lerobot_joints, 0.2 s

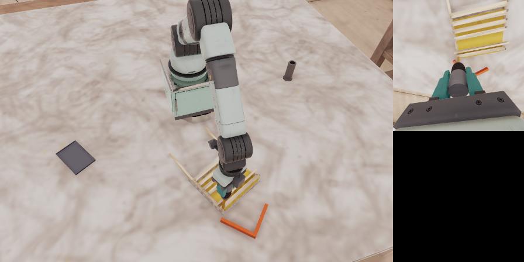R joints 5 43 2 93 -2 45 -27, 525 -63 193, -1 0 -100, -42 91 0, 36. Camera 901 -280 1010, -59 19 -78, 30 95 0
{"j1.pos": 4.6, "j2.pos": 42.9, "j3.pos": 1.6, "j4.pos": 93.0, "j5.pos": -1.9, "j6.pos": 44.8, "j7.pos": -26.8, "grip.pos": 38}

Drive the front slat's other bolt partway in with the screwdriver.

{"j1.pos": 4.6, "j2.pos": 42.4, "j3.pos": 1.7, "j4.pos": 93.3, "j5.pos": -1.9, "j6.pos": 45.0, "j7.pos": -26.8, "grip.pos": 0}
